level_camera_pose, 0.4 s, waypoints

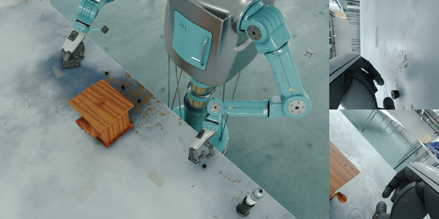R -358 801 821, -11 98 -15, -59 -18 -78, 3, tips 18 34 107, 18 60 108, 6 44 74. L 165 1016 490, 29 75 -60, 89 3 46, 16, tips 17 -25 107, 17 -68 108, 6 -43 74. Base. Camera 1042, 1 80 59, 100 -1 0
R411700455489598485441482422003t500500500i500500500m500500500 L541754373529575440589503546016t500500500i500500500m500500500 B500500500

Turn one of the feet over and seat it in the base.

L543760369529575440589503546016t500499500
